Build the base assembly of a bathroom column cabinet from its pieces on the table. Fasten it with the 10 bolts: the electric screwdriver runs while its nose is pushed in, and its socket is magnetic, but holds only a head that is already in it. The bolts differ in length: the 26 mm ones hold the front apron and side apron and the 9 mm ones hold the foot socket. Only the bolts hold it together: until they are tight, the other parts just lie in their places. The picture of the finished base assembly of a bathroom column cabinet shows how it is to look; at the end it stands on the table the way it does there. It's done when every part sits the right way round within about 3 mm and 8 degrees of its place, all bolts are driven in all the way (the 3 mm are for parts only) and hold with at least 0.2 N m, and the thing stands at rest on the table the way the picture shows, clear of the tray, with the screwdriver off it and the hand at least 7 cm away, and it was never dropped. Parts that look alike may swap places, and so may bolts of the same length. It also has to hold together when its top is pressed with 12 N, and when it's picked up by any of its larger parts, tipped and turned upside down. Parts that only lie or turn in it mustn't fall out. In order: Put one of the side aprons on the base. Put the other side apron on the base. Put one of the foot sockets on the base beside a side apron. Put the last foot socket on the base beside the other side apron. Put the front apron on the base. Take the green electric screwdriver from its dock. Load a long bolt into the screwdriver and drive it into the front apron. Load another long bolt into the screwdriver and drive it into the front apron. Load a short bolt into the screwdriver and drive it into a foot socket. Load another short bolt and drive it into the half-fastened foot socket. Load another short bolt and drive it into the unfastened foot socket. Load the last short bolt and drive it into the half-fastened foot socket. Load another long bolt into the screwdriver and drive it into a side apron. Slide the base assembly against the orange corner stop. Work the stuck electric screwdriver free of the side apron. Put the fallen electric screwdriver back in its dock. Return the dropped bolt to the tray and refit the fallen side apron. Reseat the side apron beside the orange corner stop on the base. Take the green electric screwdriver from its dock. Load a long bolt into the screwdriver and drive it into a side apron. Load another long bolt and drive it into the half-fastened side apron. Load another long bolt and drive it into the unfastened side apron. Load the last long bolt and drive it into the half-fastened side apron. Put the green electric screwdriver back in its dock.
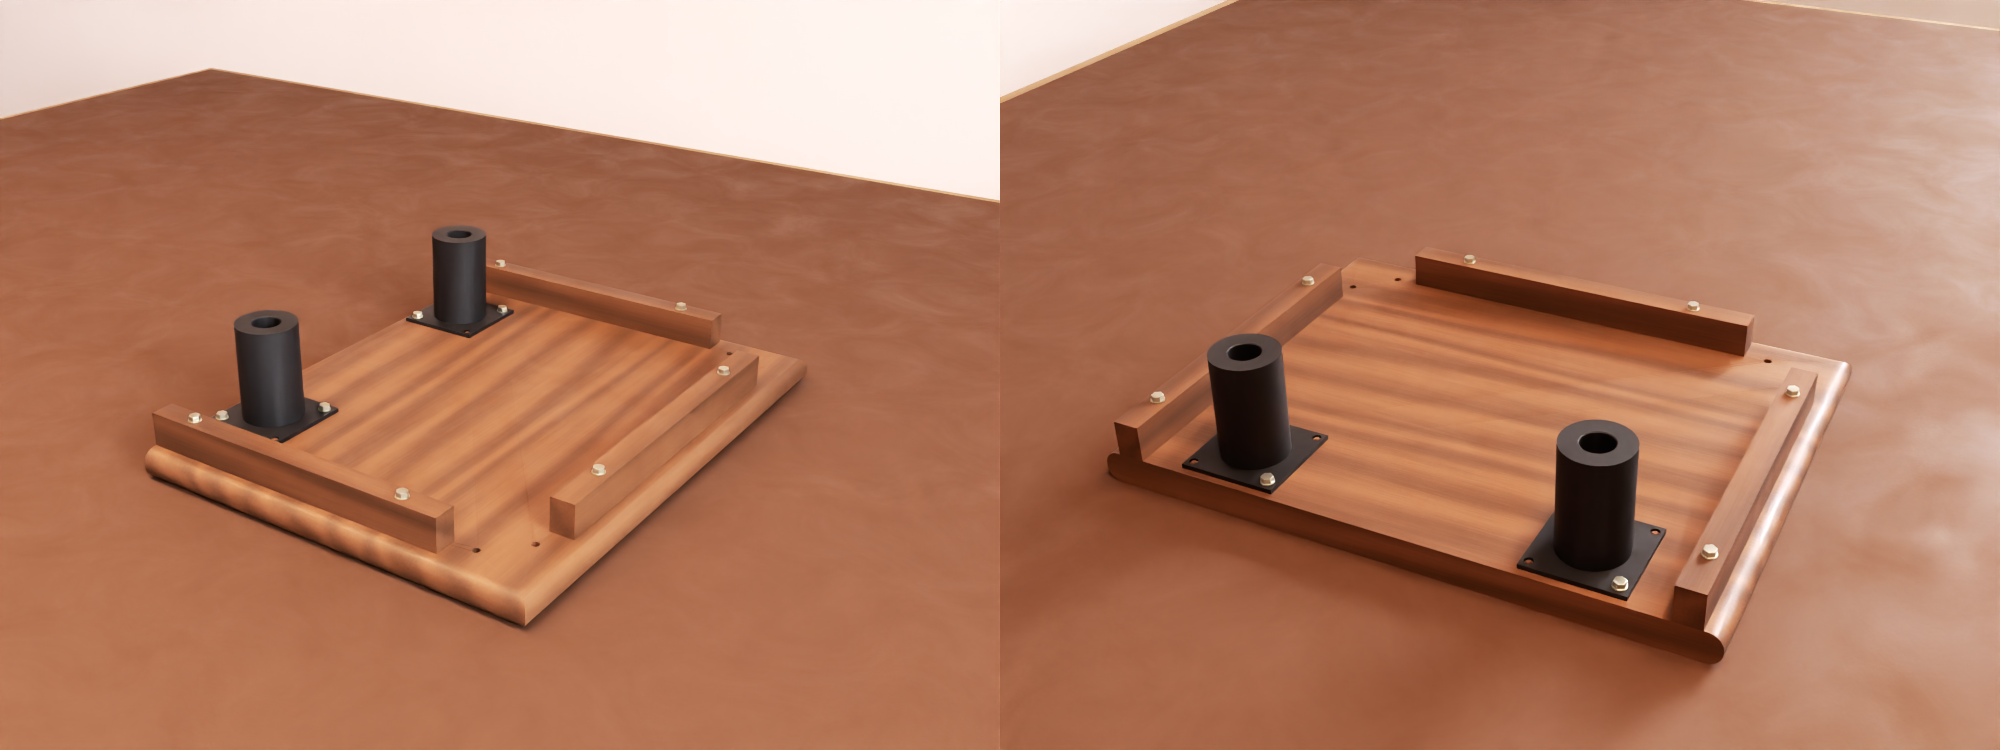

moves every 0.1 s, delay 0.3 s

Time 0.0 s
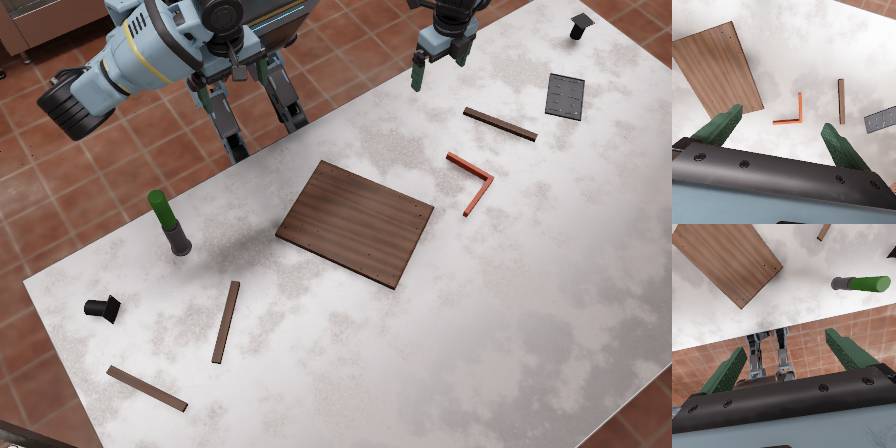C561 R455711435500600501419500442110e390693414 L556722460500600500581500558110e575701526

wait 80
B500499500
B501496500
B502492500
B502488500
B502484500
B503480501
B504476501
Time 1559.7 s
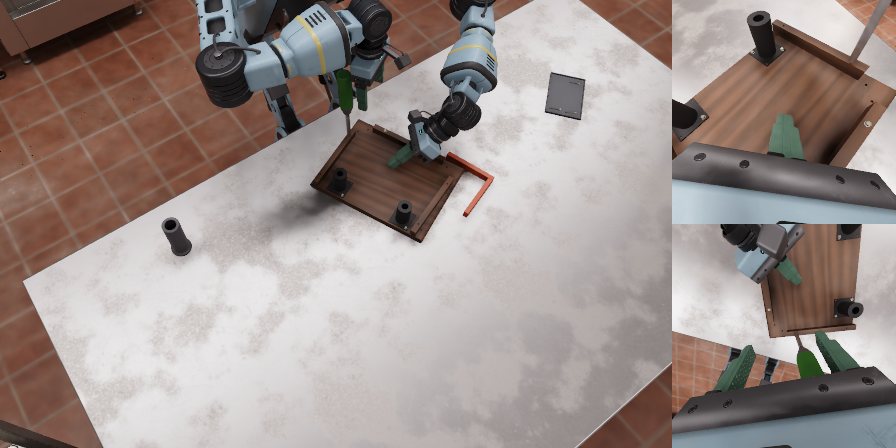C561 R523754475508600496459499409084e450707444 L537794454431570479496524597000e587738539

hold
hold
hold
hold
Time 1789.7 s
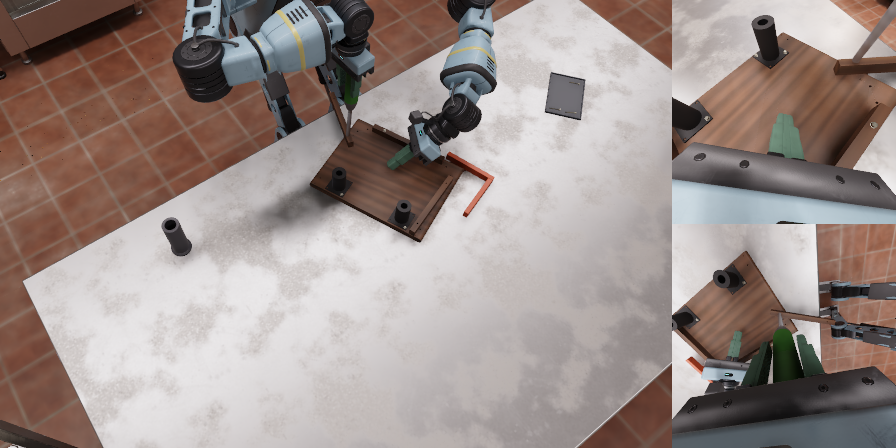C561 R510751476500600501437499578036e440702444 L537794453429567478495526596000e586740539

hold
hold
hold
hold
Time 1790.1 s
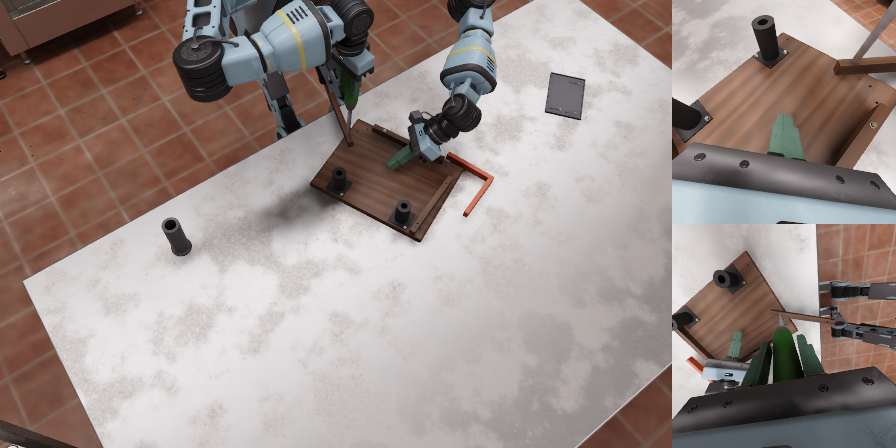C561 R510751476500600501437499578036e440702444 L537794453429567478495526596000e586740539

hold
hold
hold
hold
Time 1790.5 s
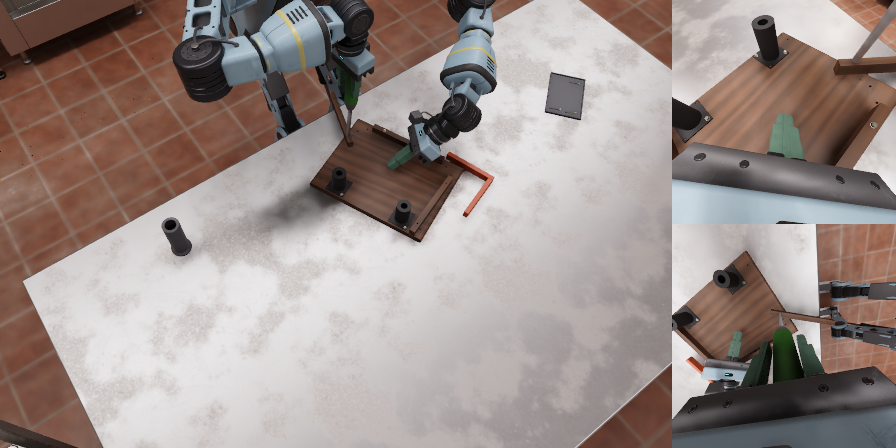C561 R510751476500600501437499578036e440702444 L537794453429567478495526596000e586740539

hold
hold
hold
hold
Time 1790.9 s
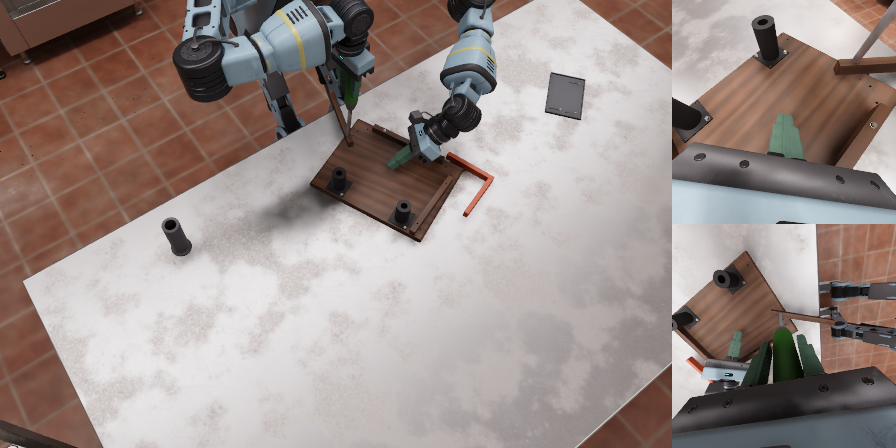C561 R510751476500600501437499578036e440702444 L537794453429567478495526596000e586740539

hold
hold
hold
hold
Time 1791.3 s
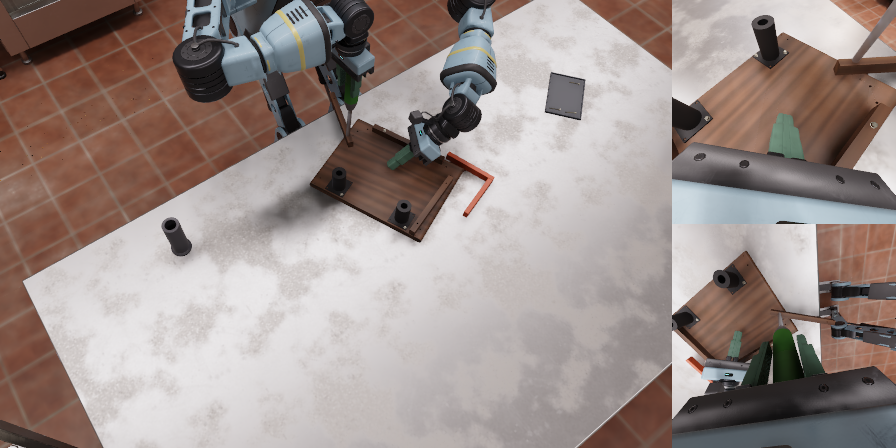C561 R510751476500600501437499578036e440702444 L537794453429567478495526596000e586740539

hold
hold
hold
hold
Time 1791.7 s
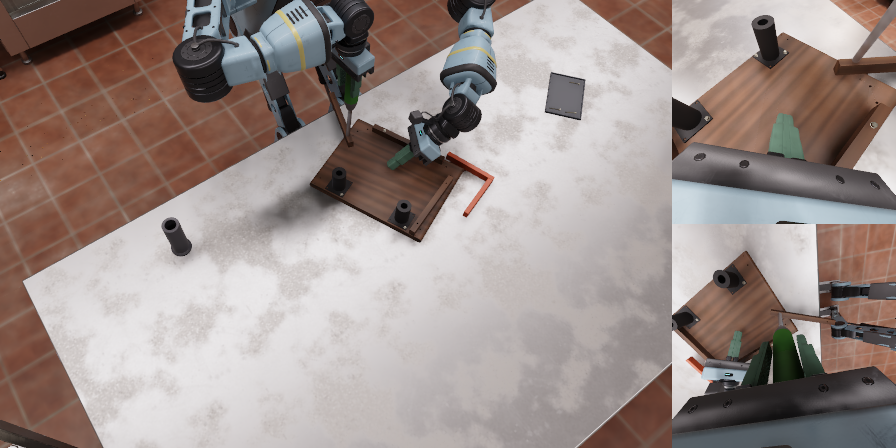C561 R510751476500600501437499578036e440702444 L537794453429567478495526596000e586740539

hold
hold
hold
hold
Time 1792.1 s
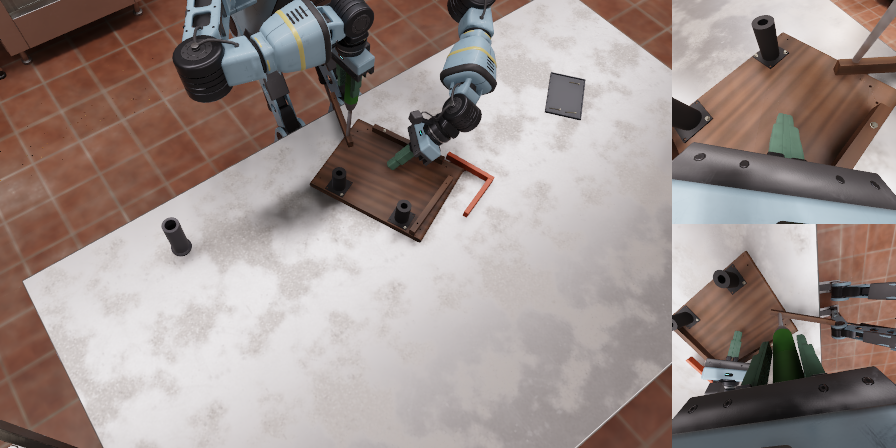C561 R510751476500600501437499578036e440702444 L537794453429567478495526596000e586740539

hold
hold
hold
hold
